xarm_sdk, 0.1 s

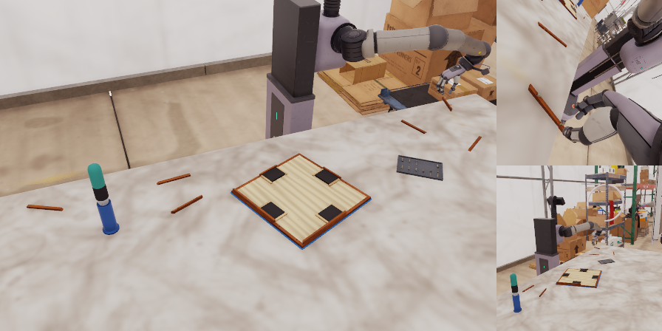R 495 -255 43, -1 2 -100, -95 33 1, 22, tips 13 20 105, 20 54 106, 6 56 106, -8 34 55. Base. Camera -863 -1484 914, 28 74 -61, 93 -36 0
arm.set_servo_cartesian([495.3, -255.0, 43.3, 179.4, 0.7, -109.0])
arm.set_gripper_position(233)
arm.move_thumb(12.9, 20.2, 104.9)
arm.move_index(20.3, 53.7, 105.6)
arm.move_middle(5.5, 56.0, 105.9)
arm.move_ring(-8.3, 33.6, 55.0)
base.move(0.0, 0.0, 0.0)

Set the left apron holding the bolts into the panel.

arm.set_servo_cartesian([495.3, -255.1, 42.0, 179.4, 0.7, -109.0])
arm.set_gripper_position(146)
arm.move_thumb(12.9, 25.2, 104.9)
arm.move_index(20.3, 51.2, 105.6)
arm.move_middle(5.5, 52.0, 105.9)
arm.move_ring(-8.4, 33.6, 55.1)
base.move(-0.2, 0.0, 0.0)
